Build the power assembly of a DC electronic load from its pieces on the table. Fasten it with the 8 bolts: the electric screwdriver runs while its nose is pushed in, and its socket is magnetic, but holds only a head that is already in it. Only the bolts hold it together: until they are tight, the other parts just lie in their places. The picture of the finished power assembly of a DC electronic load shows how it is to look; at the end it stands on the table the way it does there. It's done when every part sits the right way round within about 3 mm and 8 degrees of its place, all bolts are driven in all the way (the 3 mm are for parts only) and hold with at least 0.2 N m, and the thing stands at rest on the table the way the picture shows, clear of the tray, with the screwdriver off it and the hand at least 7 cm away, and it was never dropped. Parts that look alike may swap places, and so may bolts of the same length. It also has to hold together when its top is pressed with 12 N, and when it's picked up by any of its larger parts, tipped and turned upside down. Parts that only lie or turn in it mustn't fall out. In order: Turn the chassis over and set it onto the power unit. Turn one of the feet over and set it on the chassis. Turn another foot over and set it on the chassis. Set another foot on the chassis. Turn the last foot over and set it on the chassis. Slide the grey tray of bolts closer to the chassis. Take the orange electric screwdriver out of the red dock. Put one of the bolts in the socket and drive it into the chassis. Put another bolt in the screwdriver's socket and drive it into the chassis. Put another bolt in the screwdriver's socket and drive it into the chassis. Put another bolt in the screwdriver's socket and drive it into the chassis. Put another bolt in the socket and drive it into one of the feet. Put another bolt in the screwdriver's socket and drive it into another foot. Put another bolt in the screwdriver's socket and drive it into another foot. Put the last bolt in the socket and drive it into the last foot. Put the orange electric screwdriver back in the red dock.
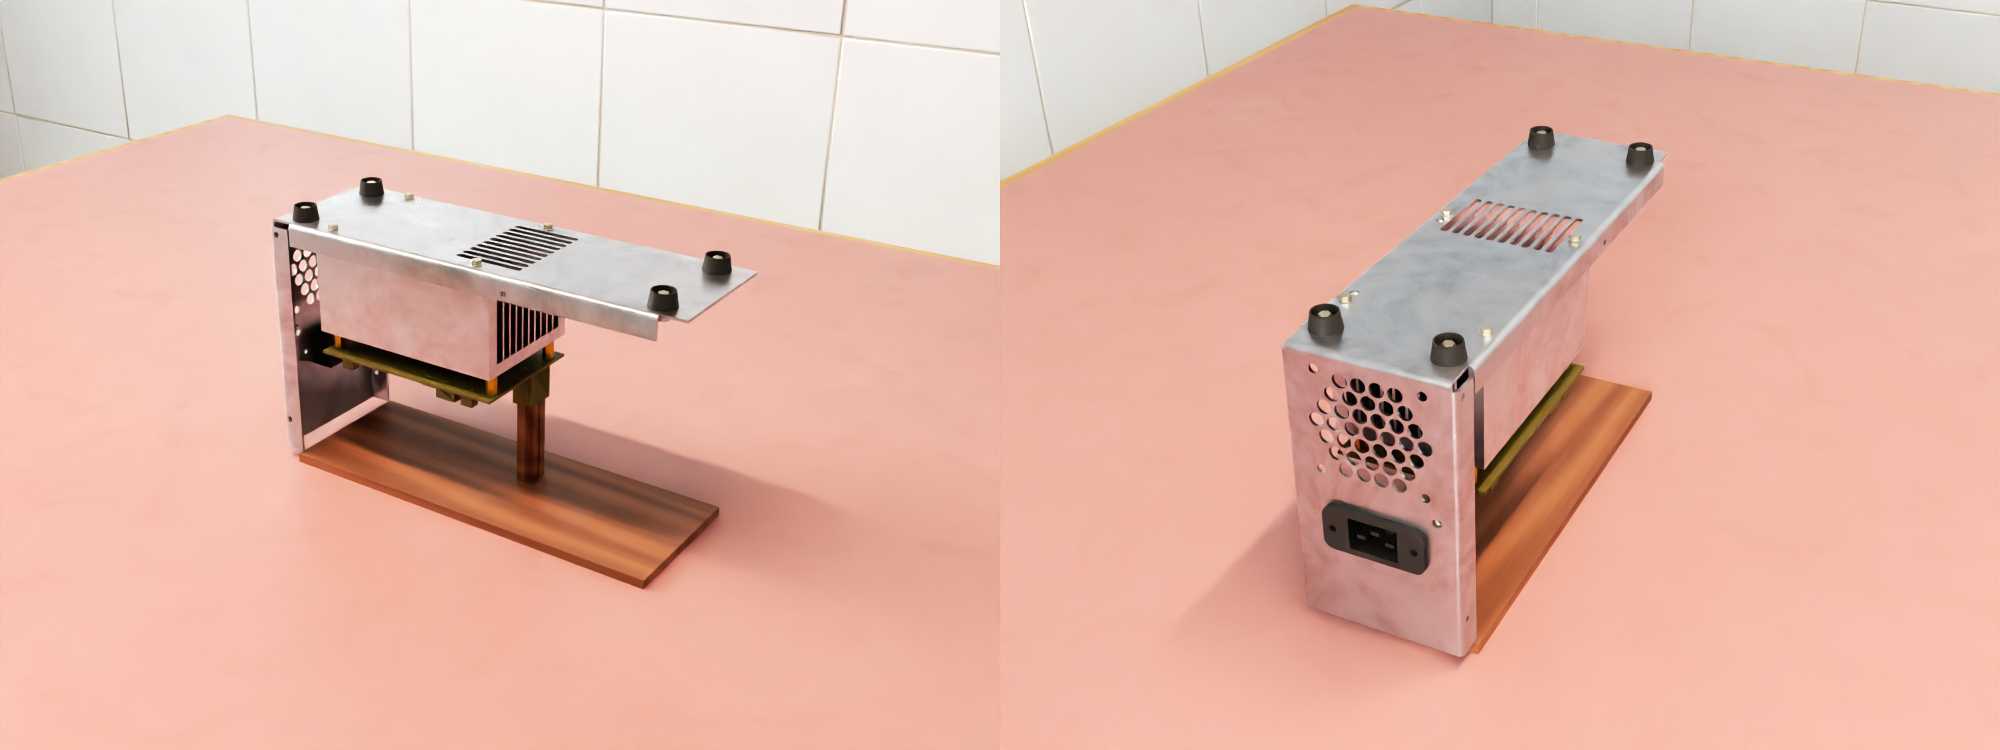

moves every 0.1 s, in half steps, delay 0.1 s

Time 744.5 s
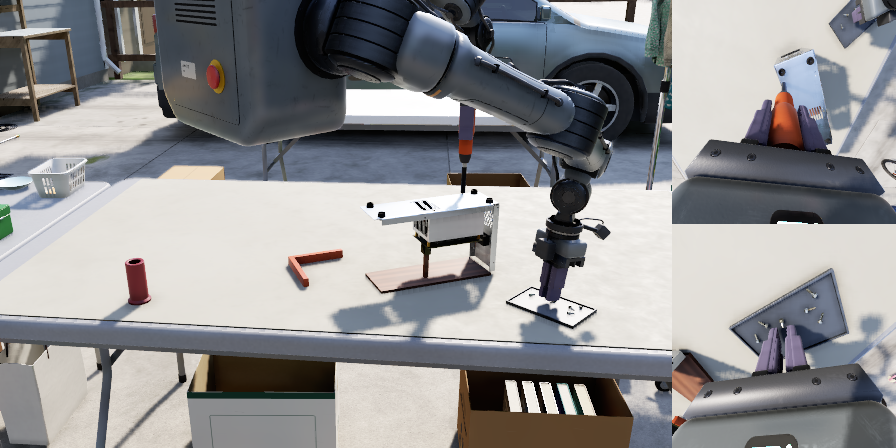C520 R603656552489599495540500409011e583555496 L567586606499600499477499403035e499485617

hold
hold
hold
hold
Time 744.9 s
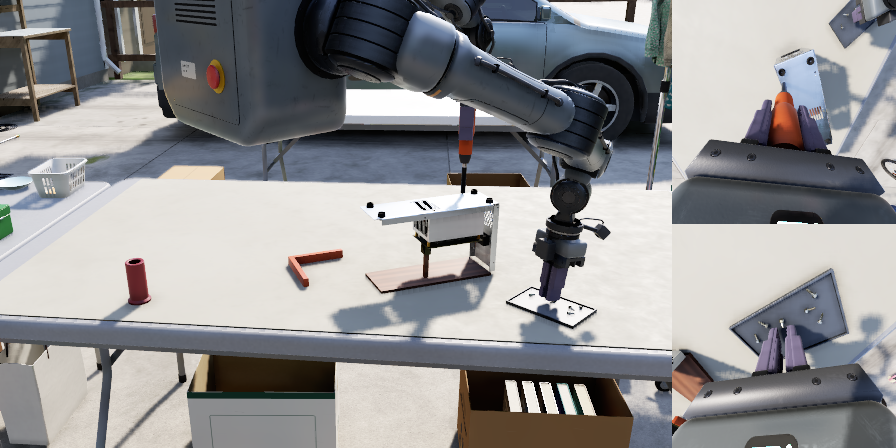C520 R603656552489599495540500409011e583555496 L567586606499600499477498403035e499485617

hold
hold
hold
hold
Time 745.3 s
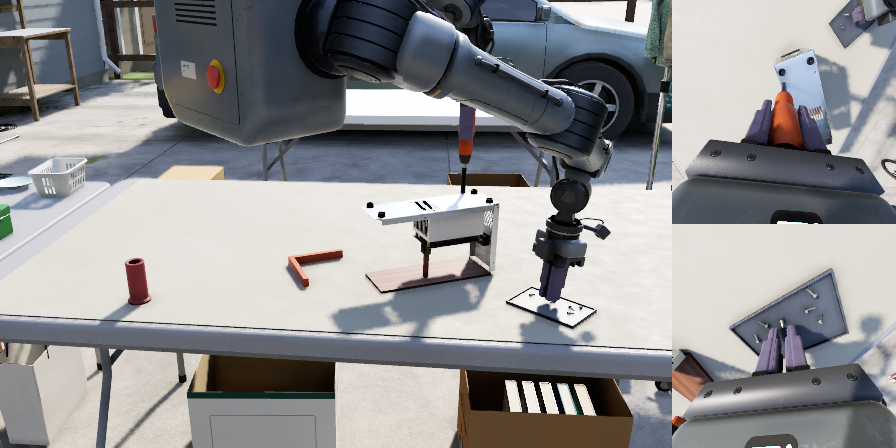C520 R603656552489599495540500409011e583555496 L567586606499600499477499403035e499485617

L499508498
hold
L498508499
hold
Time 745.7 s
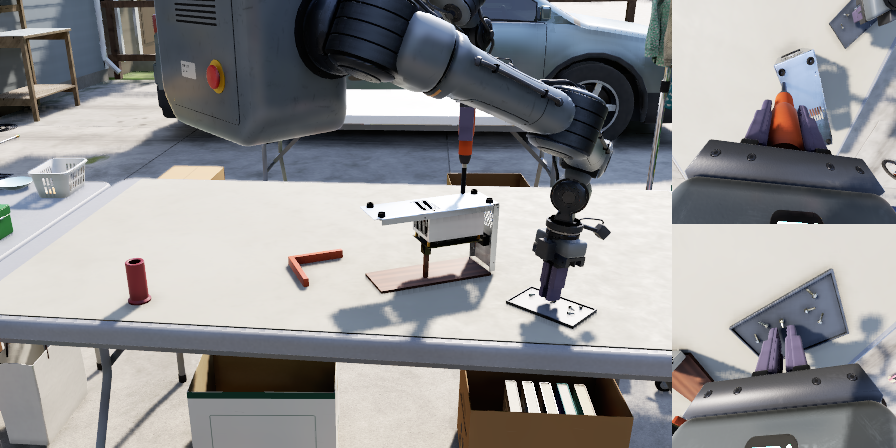C520 R603656552489599495540500409011e583555496 L567586606499600499477499403035e499485617

hold
L500510500
hold
hold
